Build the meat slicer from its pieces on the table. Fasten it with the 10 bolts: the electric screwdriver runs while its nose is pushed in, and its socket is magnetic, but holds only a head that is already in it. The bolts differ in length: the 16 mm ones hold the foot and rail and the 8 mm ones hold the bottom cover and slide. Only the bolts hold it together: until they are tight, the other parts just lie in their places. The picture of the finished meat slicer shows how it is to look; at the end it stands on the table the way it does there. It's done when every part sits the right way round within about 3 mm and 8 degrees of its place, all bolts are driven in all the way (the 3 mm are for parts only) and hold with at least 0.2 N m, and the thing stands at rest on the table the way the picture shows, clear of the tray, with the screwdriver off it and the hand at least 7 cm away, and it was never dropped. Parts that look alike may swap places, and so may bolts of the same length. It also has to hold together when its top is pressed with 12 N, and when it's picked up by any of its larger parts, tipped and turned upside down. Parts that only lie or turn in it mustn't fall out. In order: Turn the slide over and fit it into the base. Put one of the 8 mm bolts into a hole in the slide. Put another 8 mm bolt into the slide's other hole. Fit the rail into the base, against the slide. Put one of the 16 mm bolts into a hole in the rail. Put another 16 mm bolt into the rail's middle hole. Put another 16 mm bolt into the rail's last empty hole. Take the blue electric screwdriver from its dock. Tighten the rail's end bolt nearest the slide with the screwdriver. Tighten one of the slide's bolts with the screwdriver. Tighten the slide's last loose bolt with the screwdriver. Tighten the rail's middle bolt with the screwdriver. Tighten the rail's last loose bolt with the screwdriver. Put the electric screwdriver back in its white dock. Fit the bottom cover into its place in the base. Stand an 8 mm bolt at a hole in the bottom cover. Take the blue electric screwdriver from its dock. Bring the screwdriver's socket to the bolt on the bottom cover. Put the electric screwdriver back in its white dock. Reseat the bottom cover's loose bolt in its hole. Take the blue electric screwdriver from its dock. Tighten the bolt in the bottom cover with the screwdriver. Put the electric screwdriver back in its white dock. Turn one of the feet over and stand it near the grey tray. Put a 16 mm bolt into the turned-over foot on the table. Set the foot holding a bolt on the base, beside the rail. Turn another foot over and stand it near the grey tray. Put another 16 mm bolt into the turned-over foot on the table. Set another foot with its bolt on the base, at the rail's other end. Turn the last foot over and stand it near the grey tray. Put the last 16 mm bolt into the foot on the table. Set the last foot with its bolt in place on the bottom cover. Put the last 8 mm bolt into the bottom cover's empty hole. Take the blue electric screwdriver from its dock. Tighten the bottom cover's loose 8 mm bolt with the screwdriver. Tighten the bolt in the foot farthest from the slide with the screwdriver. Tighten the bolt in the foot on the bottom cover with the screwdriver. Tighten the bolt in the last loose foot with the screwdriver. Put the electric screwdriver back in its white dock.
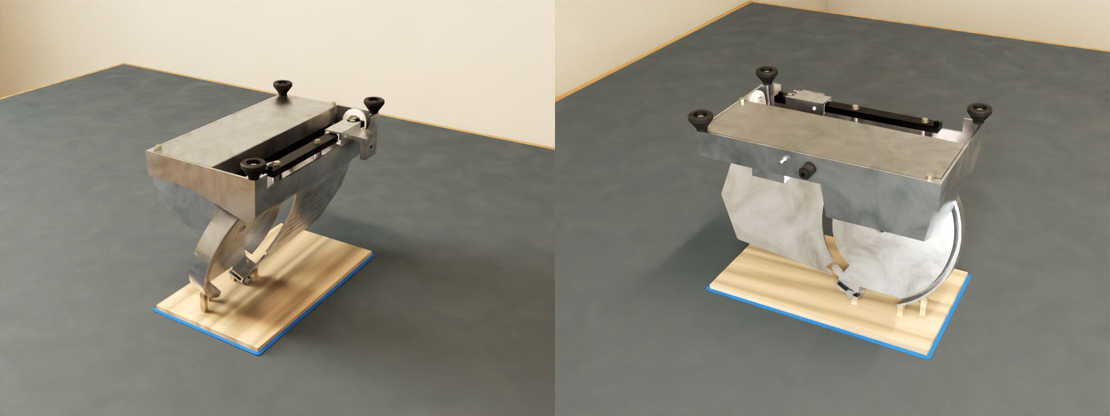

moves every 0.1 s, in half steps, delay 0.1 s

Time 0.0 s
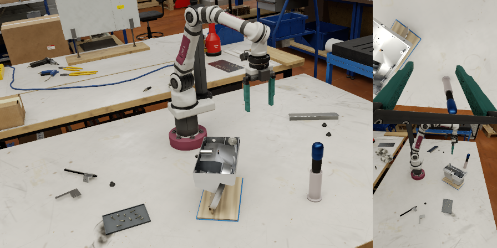C526 R551634537500600498593501538080

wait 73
R497500494500504500500
R492500482498508499500
R486500467496516500500
R478500453496524500500
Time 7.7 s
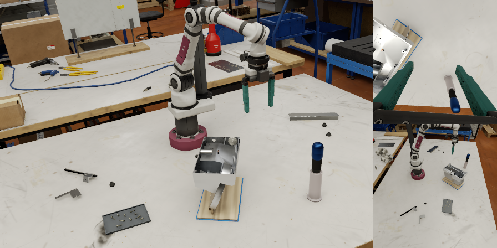C526 R549634533500600497595501532080

R467500443496530500500
R461500435493534501500
R453504433493536501500
R450506433495538502461
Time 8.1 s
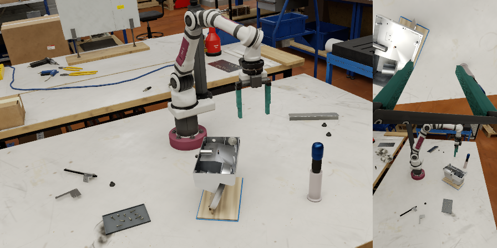C526 R541635519499600494600501508080

R446506436495538502500
R443508439495536502500
R439510441494536503500
R436512446494538503500
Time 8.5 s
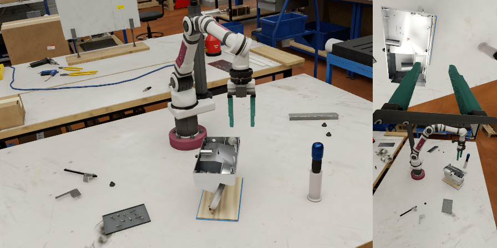C526 R528636506496600492598502480041

R431514451496538503500
R428516453496536503500
R426518457495536504500
R424518460497538505500
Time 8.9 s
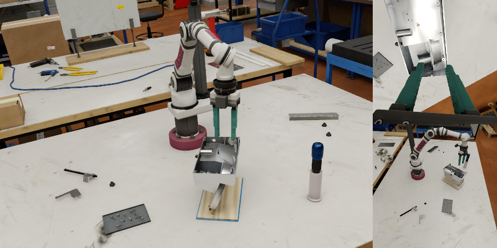C526 R512640496492599491588503453041

R421520465498538504500
R418522471498538504500
R416522474498536504500
R414524478497536505500
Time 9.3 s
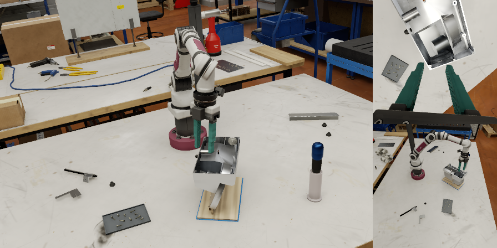C526 R497644490488599493574504433041

R414524482497538505500
R414524487500538504500
R412528490500536504500
R412528495500536504500
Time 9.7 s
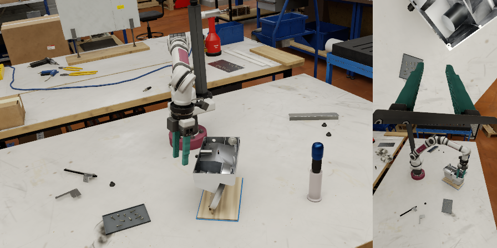C526 R476650487484599497549506413041

R411530499500538504500
R409530503499538506500
R409530507499536506500
R410530510502536505500
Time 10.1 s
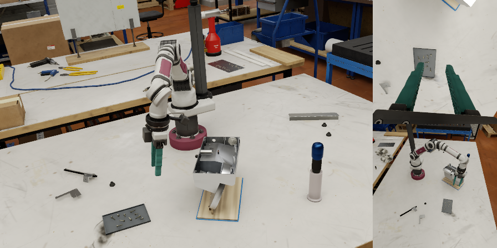C526 R456656488481598502523507403041

R413530513502536505500
R412532518499536506500
R410532521499538506500
R411532524502538505500
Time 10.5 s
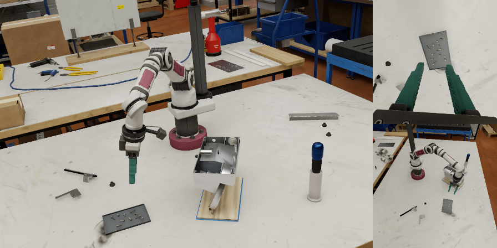C526 R439662491480598507499507400041

R414532528502536505500
R414532532501536507500
R416532536501536507500
R417532539501536507500
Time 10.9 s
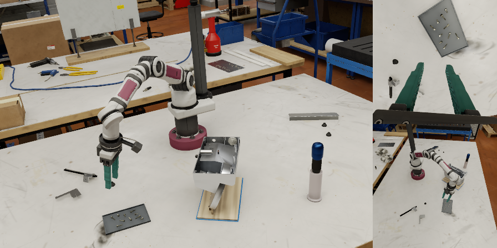C526 R420669498479597514471508405041

R417532543501536507500
R419532547501536507500
R421530548499536506500
R422528550500536509500
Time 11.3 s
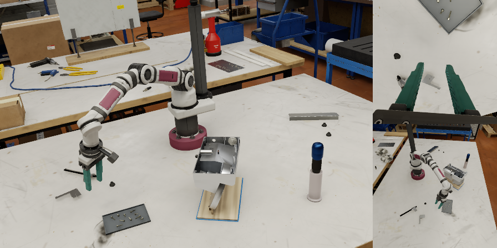C526 R401677509481596521442506418041

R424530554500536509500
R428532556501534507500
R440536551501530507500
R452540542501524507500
